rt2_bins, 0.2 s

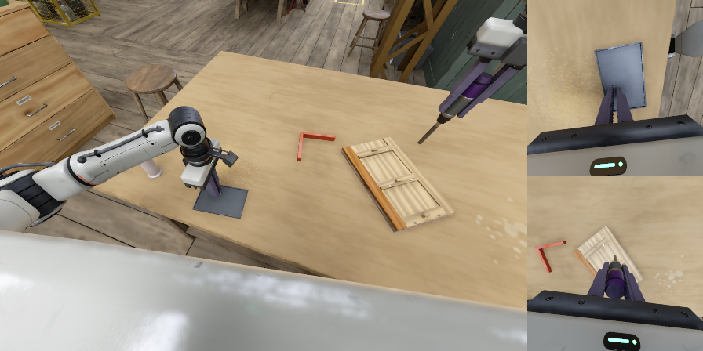R 596 -399 233, 0 0 -100, -35 -94 0, 29. L 400 197 15, 0 0 -100, -100 8 0, 8. Base. Camera 140 10 532, 54 8 -84, 14 -99 0

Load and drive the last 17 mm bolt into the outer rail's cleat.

0 128 128 128 128 128 128 255 129 128 128 128 128 128 254 128 128 128
